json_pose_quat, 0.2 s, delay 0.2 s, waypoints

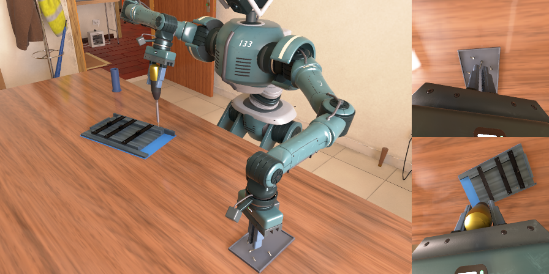R 367 -145 214, 34 4 -94, 10 -99 0, 37. L 537 482 39, 0 0 -100, -27 -96 0, 8. Base. Camera 1020 807 647, -60 -63 -50, -73 69 2
{"right": {"position": [0.367, -0.145, 0.214], "rotation": [0.010, -0.984, -0.050, -0.172], "gripper": 0.037}, "left": {"position": [0.537, 0.482, 0.039], "rotation": [0.000, 0.991, -0.137, 0.001], "gripper": 0.008}, "base": [0.000, 0.000, 0.000]}

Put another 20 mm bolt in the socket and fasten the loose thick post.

{"right": {"position": [0.367, -0.145, 0.209], "rotation": [0.010, -0.984, -0.052, -0.172], "gripper": 0.000}, "left": {"rotation": [0.006, 0.990, -0.142, 0.001], "gripper": 0.009}}
